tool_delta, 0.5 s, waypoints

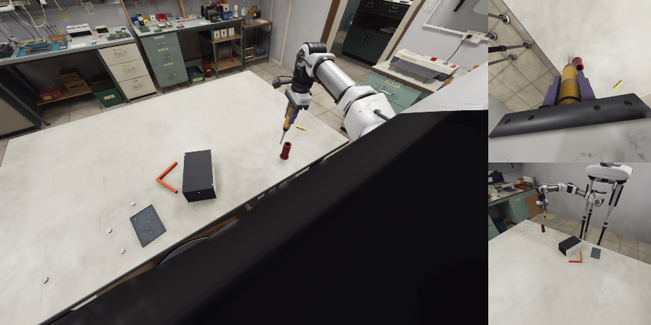R 182 420 548, -8 100 -1, -19 0 98, 30. Base. Head -32 52. Camera 702, 0 79 61, 100 0 0

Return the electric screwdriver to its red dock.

R444522505500491518471 B500500500
